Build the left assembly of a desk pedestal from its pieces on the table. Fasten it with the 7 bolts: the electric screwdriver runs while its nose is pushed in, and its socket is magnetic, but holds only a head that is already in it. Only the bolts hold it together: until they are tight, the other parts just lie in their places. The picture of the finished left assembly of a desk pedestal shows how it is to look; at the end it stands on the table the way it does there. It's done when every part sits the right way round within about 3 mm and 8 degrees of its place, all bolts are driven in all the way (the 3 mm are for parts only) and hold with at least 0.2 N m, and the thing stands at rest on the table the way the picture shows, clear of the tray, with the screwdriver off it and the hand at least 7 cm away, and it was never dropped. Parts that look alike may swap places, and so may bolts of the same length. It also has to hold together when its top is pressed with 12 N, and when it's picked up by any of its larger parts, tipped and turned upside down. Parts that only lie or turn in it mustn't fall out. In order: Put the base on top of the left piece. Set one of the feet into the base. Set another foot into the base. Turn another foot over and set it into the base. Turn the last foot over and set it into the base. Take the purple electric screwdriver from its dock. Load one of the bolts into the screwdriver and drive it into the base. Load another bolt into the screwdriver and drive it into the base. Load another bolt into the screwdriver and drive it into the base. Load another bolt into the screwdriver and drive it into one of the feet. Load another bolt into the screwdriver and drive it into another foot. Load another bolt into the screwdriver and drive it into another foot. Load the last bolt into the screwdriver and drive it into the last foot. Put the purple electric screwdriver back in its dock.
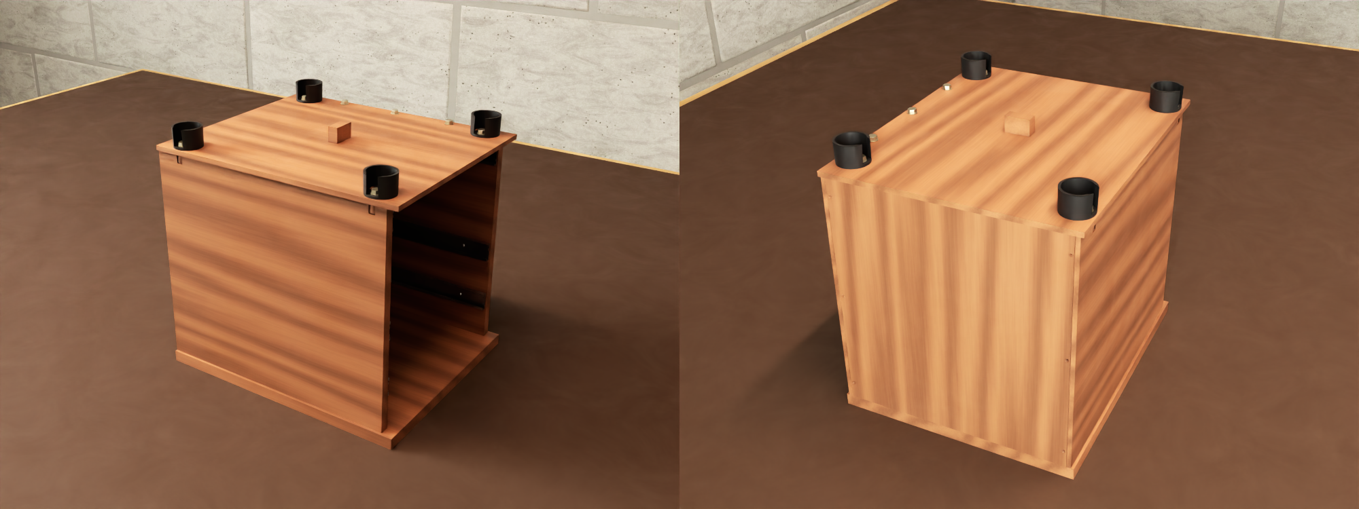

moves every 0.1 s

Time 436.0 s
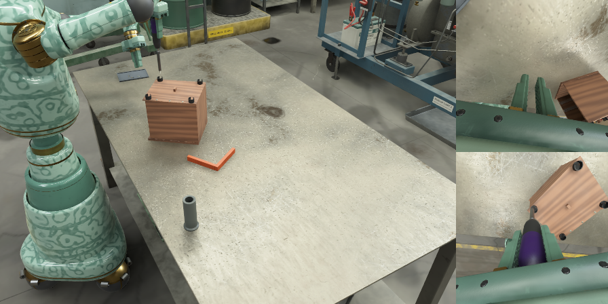C537 R429649633499600499574500433030e431598562 L391714705518587454582461459013e311662709

L476529548528522502500
L476528547527522504500
L478526545525521505500
L483523534520518505497
L490521519514512504500
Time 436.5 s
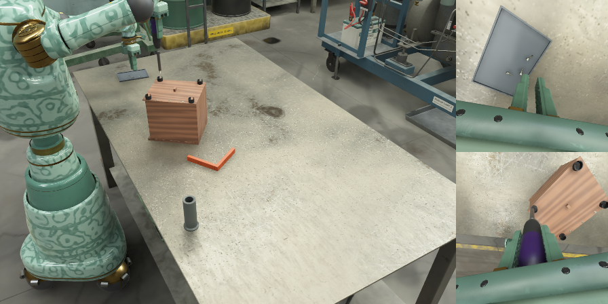C537 R429649633499600499574500433030e431598562 L379728728502600492560492420009e310663709

L496515507508506503500
L499508501
L500501499501501500500
hold
hold
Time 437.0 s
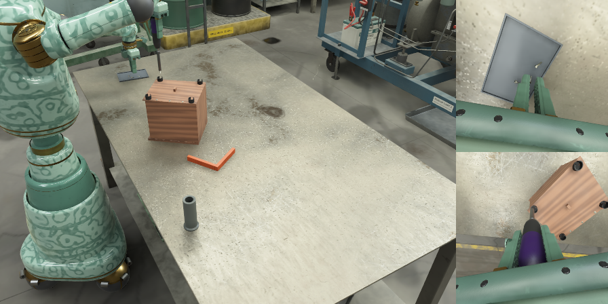C537 R429649633499600499574500433030e431598562 L378732730499600499555500416009e310664708

hold
hold
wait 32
L499501500
R499500499 L499504500500499500500
L498506500
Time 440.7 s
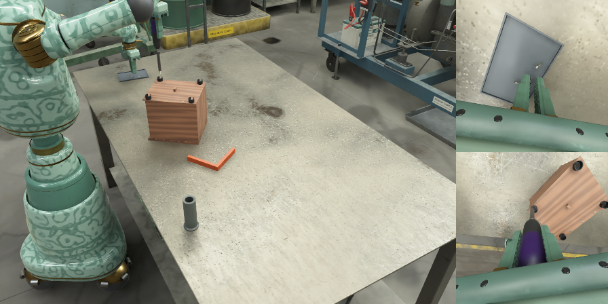C537 R429649633499600499574500433030e431598562 L378733730499600499556500417009e310664708

R500501499 L498506500
R500501499 L499505499
L499505499
R499501499 L498505499
R499501499 L498505500
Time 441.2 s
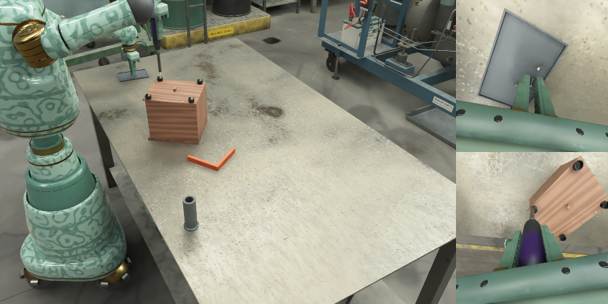C537 R429650633499600499574500433030e431599561 L377736730499600499556500417009e310665707

R499501499 L499505500
R499501499 L500505499
R499502499 L499504499
R499503499
R500504499 L499500500
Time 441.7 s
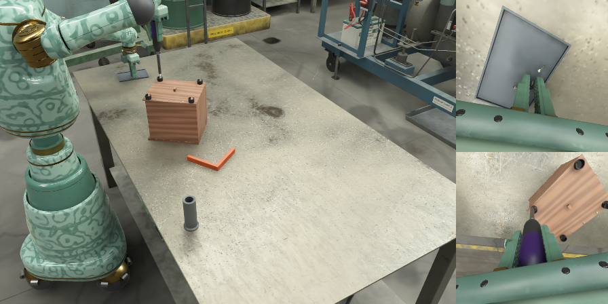C537 R429652633499600499574500433030e432600561 L377739730499600499556500417009e311666707

R500505498
R499505498
R499505499
R500505500
R500505500
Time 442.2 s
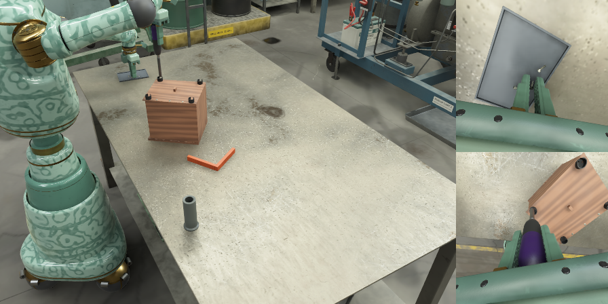C537 R429655633500600499574500433030e432602561 L377739730499600499556500417009e311666707

R499504500
R499499499
hold
hold
hold
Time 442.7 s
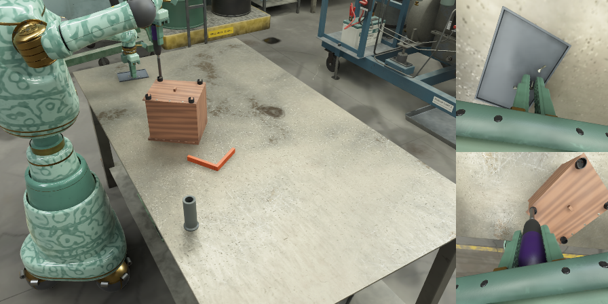C537 R429655632499600499574500433030e432602561 L377739730499600499556500417009e311666707

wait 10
R499499500
R498499500
hold
hold
R499499500
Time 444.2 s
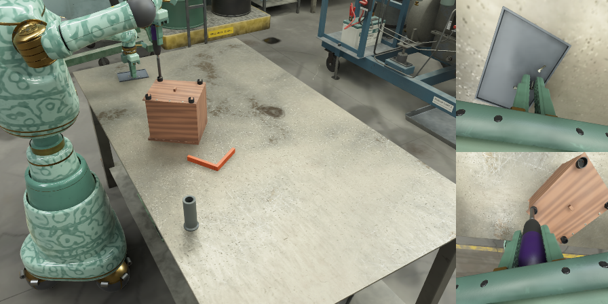C537 R429655633499600499574500433030e432602561 L377739730499600499556500417009e311666707

R499500499
hold
R500500499
R501499500
R501500501
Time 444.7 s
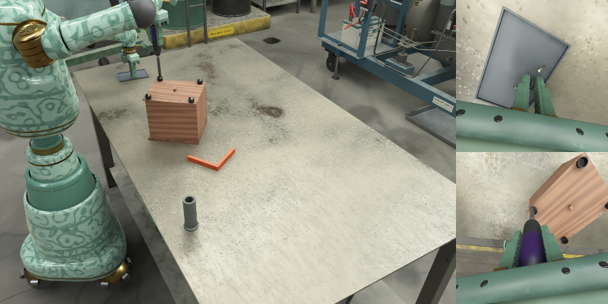C537 R429656632499600499574500433030e432602561 L377739730499600499556500417009e311666707

hold
R499500500
R499499499
hold
hold
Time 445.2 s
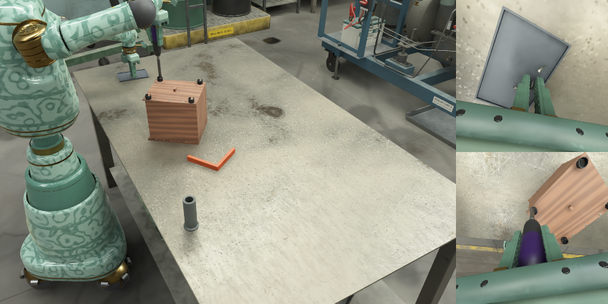C537 R429656633499600499574500433030e432602561 L377739730499600499556500417009e311666707

hold
hold
Re497489500
hold
hold
hold
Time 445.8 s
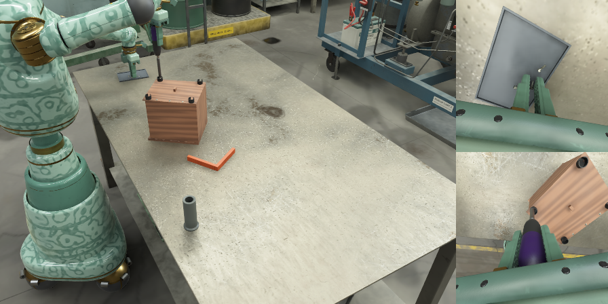C537 R428656632499600499574500433030e432599561 L377739730499600499556500417009e311665706

hold
hold
hold
hold
hold
hold
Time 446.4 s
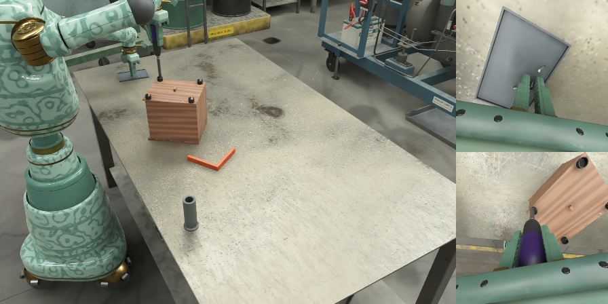C537 R429656633499600499574500433030e432599561 L377739730499600499556500417009e311665706

hold
R500500500
R501500500
R501500500
hold
R500500500
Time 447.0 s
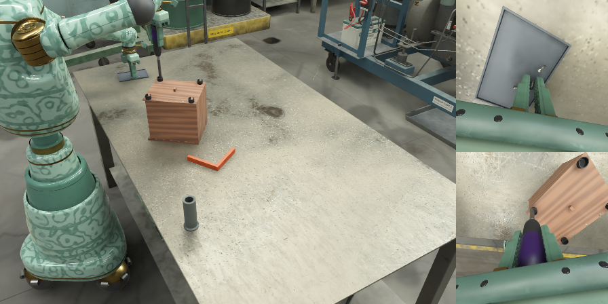C537 R429657633499600499574500433030e432600561 L377739730499600499556500417009e311665706

R499500500
R498500500
R499500499
hold
R500500498
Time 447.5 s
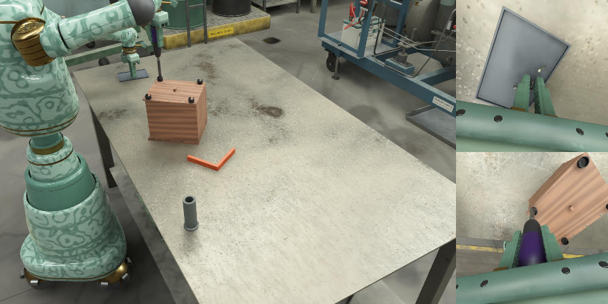C537 R429657632499600499574500433030e432600561 L377739730499600499556500417009e311665706

R500500499
R500500500
hold
hold
hold
hold
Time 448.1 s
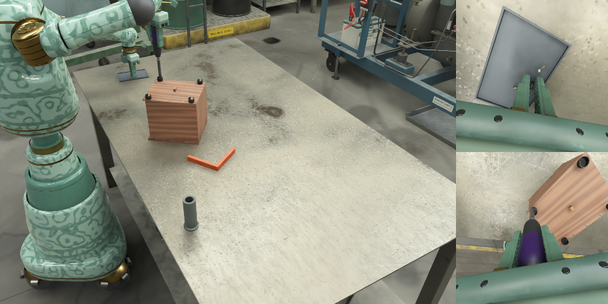C537 R429657632499600499574500433030e432600561 L377739730499600499556500417009e311665706

Re498493500
hold
hold
hold
hold
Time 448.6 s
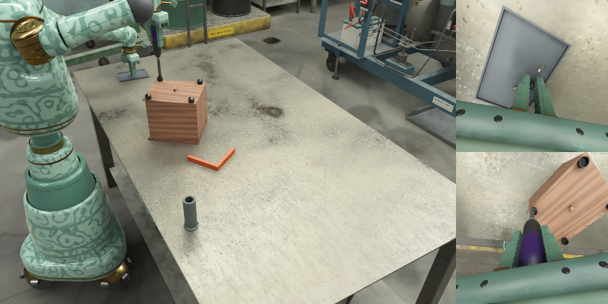C537 R429657632499600499574500433030e431598561 L377739730499600499556500417009e311665706

hold
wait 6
R500503500 L501501499
R500505500 L502501499
R500506500
R500506500
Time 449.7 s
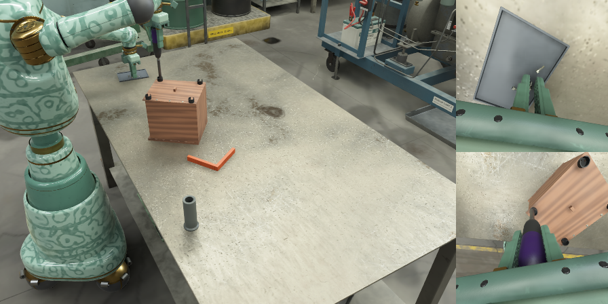C537 R429658632499600499574500433030e431599561 L377739730499600499556500417009e312665705

L500500500500500500497
hold
L500500500500500500497
hold
hold
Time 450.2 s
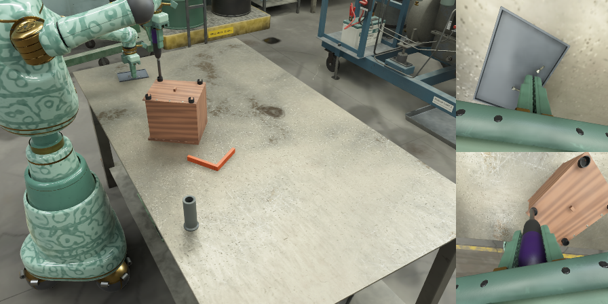C537 R429658632499600499574500433030e431599561 L377739730499600499556500417002e312665705

L500500500500500500509
R500504500
hold
R500504500
hold
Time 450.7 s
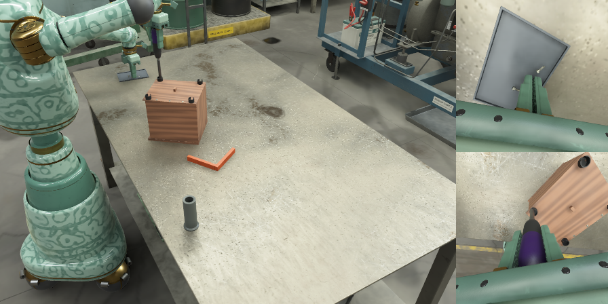C537 R429659633499600499574500433030e431599561 L377739730499600499556500417002e312665705

R500504500 L500499500
L501494500
R500504500 L501486500499499500500
L503481495495496498500
R500504500 L506481488491492497500
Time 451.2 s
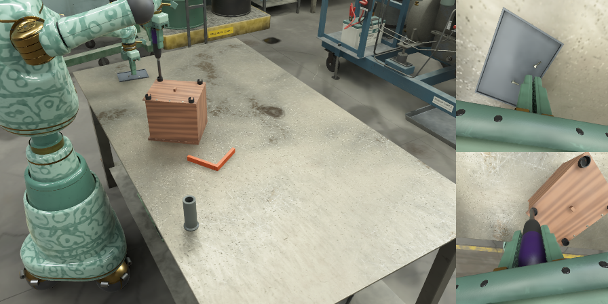C537 R429659633499600499574500433030e431599561 L378733728501600495559495419002e311663707

L509483480488489496500
R500504500 L512484475487487496500
L513486473486487497500
L514486473485488497500
R500504500 L514486472485488498500
